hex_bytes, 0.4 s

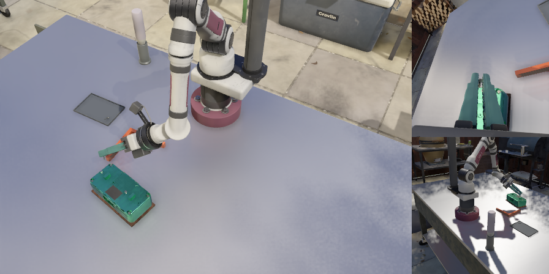R -281 814 622, -85 52 9, 43 58 69, 6. Camera 936, -1 77 64, 100 1 0

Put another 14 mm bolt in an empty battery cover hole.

71078578AAF58D5342F50
